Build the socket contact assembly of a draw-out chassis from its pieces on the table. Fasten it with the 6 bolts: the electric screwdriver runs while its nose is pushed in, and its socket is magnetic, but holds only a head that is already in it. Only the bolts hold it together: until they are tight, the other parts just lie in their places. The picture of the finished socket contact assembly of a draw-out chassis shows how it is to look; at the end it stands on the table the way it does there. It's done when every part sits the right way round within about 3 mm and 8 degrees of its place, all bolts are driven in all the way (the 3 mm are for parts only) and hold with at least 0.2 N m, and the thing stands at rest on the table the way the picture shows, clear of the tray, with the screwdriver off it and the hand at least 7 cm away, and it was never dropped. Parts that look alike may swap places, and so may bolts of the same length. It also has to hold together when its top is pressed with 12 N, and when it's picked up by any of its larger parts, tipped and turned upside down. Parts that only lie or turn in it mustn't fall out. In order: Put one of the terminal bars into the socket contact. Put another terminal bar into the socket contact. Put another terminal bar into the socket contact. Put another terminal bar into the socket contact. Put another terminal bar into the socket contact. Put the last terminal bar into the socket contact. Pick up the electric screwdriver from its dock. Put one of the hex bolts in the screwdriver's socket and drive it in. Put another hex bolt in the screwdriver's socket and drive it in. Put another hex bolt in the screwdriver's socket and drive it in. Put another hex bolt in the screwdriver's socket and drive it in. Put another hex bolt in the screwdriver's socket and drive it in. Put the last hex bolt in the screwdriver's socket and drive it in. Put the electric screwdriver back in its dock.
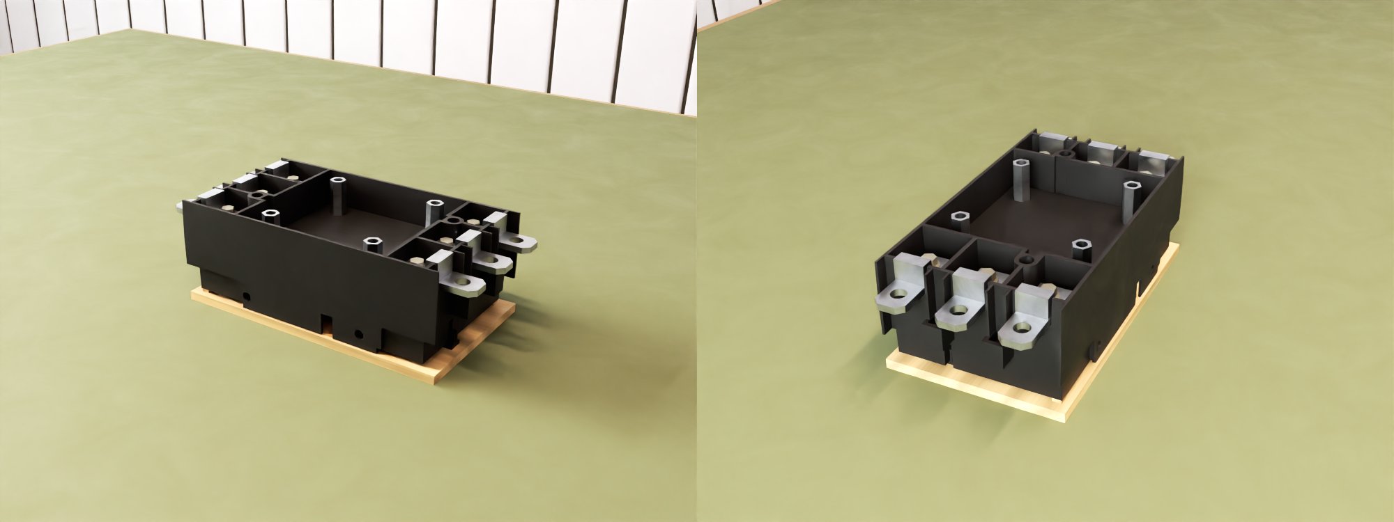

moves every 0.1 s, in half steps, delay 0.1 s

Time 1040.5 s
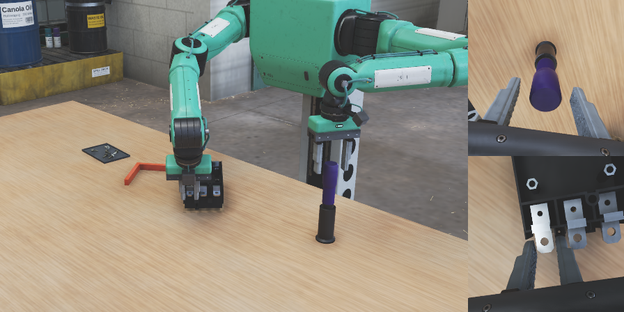C521 R474666599498593536600500505031e469589670 L558635568500600500404500471058e649572587

L503556503
R500498503 L504546504
L503532503
R501494501 L500520503
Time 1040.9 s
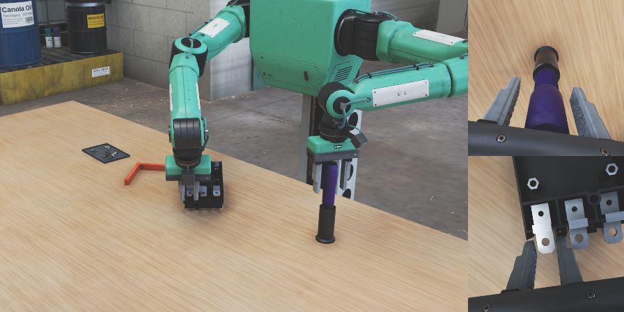C521 R473667599498593536600500505023e469590670 L559647568500600500404500471058e648575587

R501478499 L500510503
R499462501500500500489 L500504503500500500460
R485448517499498501500 L500500503500500500460
R468448542497496500500 L498498504500500500460
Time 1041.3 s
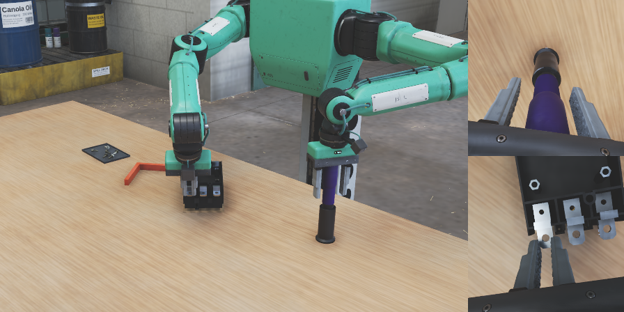C521 R473662599498593536600500505012e469588670 L559649568500600500404500471045e648576587

R447462570496492496500 L498496504500500500465
R440478588493488493500
R440490593493486493500
R443496593492484494500 L501494504
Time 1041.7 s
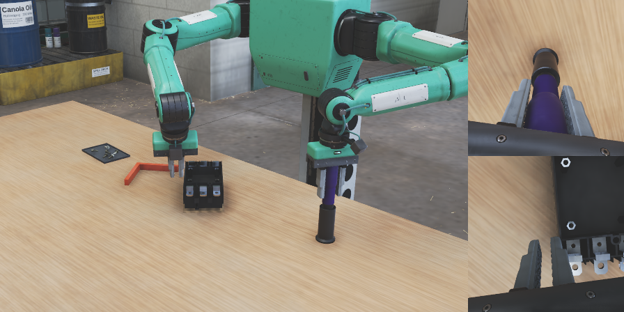C521 R463655613498595532599498513012e448579681 L558649568500600500404500471034e648576587

R447500592493484496500 L500488506500500500500
R446500591494484494500 L501474507
R443504591494484494500 L498456507
R438508592492484494500 L497438506e499482499
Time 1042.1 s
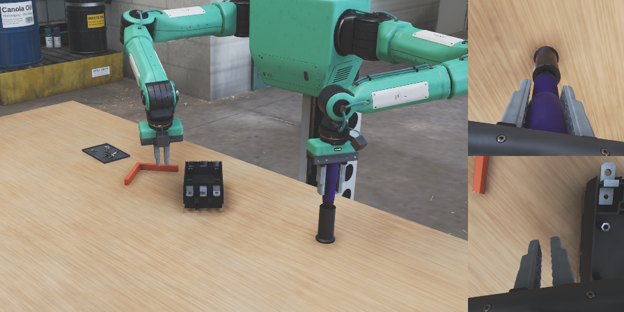C521 R451655631498596526597495524012e429575700 L559646569500600500404500471034e649575587

R440510591492486494500 L498424504
R440508593493486496500 L500418503
R447510595494484497500 L503426503
R448506594493484496500 L501438501
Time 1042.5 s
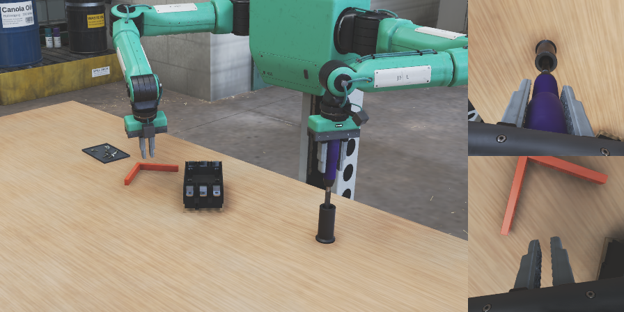C521 R439657650498598520593494535012e417574721 L558632569500600500404500471034e650572588

R447508589493484496500 L501458501
R443510588493484496500e478496599 L501474501
R443512588493484498500
R441510589493484498500
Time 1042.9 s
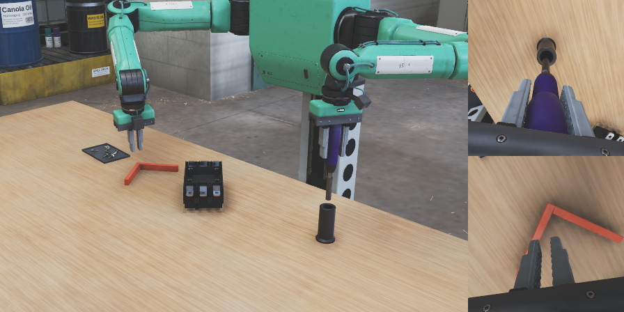C521 R427660668499599515588494546012e411573744 L559624569500600500404500471034e650570588

R443512591492484497500
R444512592492484497500
R441514592493484498500
R436514592493484498500
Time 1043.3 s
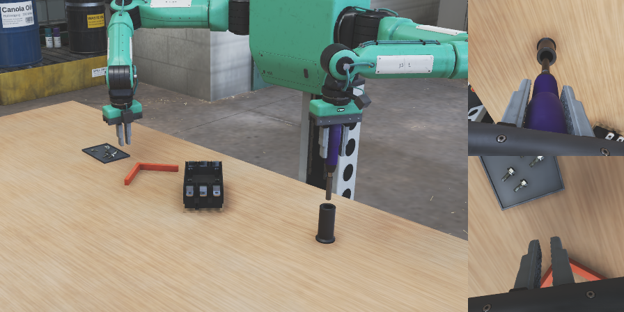C521 R415662687499600509582496557012e409574766 L559624569500600500404500471034e650570588

R439516589493484498500
R441516589493484498500
R444516586493484498500
R450520581492486500500
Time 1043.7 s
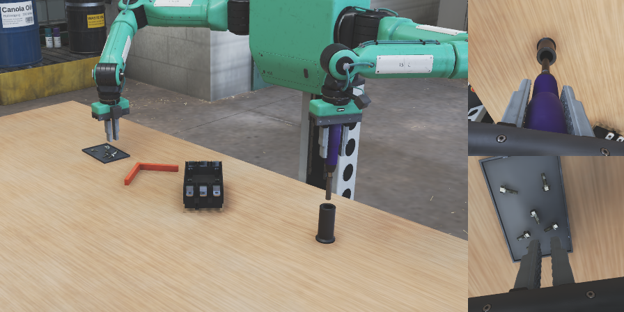C521 R402666705500600503575498566012e413575787 L558624569500600500404500471034e650570588

R459526570494490500500
R470530553
R485528528500498500500
R494522511
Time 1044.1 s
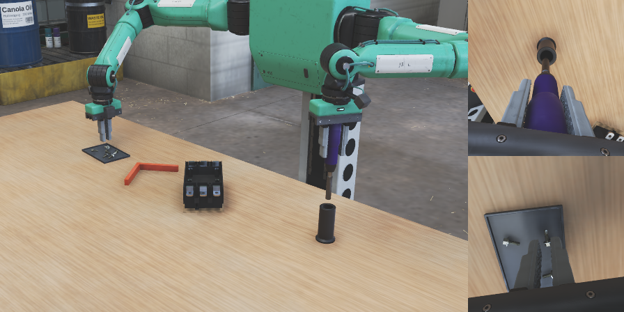C521 R394672718500600500571500571012e417576799 L558624569500600500404500471034e650570588

R500510503
hold
hold
L501496501
hold
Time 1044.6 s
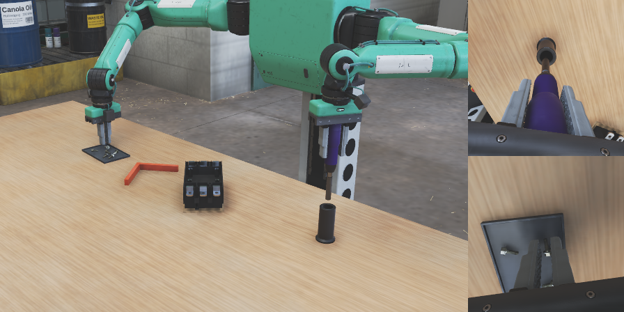C521 R394674719500600500570500571012e417577799 L558624569500600500404500471034e650570588

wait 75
R501500501
R500506500
R500510500499498501500
R500512500
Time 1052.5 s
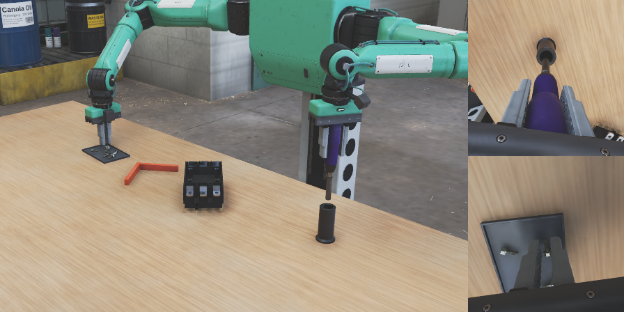C521 R394675719500600500570500571012e417577799 L558624569500600500404500471034e650570588

R501512501
R499510501
R499506501
R501502501
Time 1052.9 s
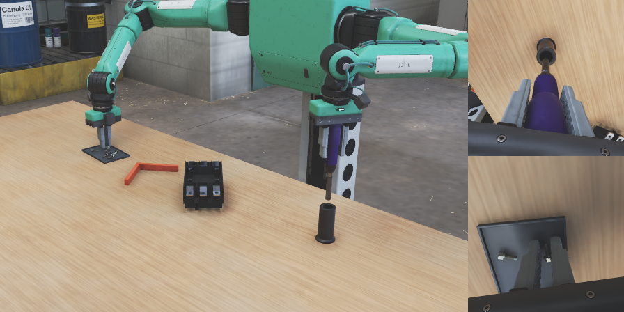C521 R394677718500600500570500572012e417578798 L558624569500600500404500471034e650570588

hold
R503500503500500500488
hold
hold
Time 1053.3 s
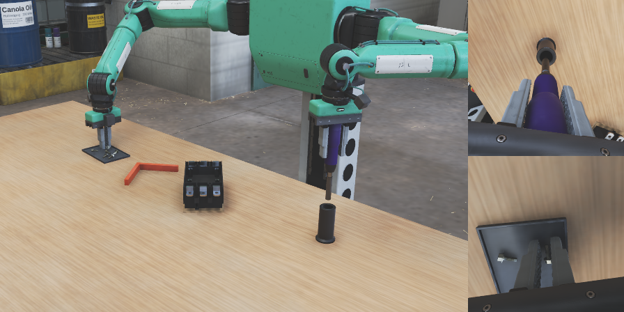C521 R394678719500600500570500572011e417578798 L558624569500600500404500471034e650570588

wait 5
R501496501
R501490501
R501482501
R501472501
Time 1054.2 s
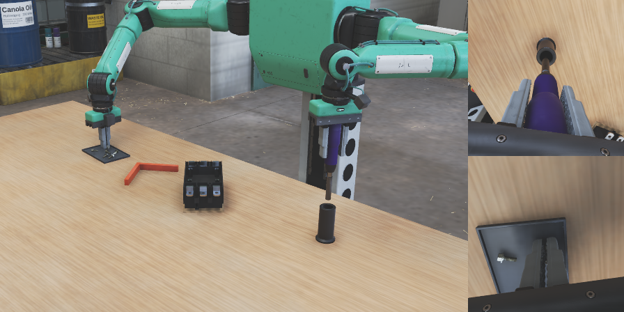C521 R394677719500600500570500572004e417578798 L558624569500600500404500471034e650570588

R501474501
R501484501
hold
hold
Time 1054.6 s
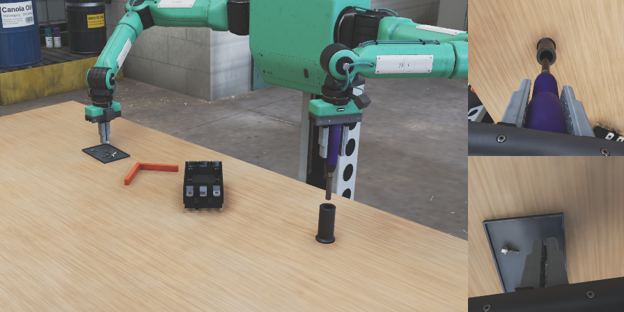C521 R394673719500600500570500572004e417577800 L558624569500600500404500471034e650570588

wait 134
R501496501 L500494503
R503486497499500499500 L494486506
R504474490494502497500 L483478511
R511466471486506491500 L460474525503504503500
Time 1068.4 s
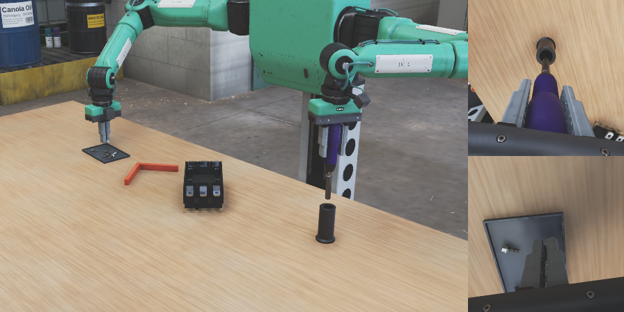C521 R394672718500600499570500572004e418577800 L558623569500600500404500470034e649570588

R520466451479508487500 L435476540507510504500
R526472431474510481500 L418482550508514506500
R529482420472510480500 L411490555510516507500
R529490417471510478500e488506470 L407494559511518509500e420494471
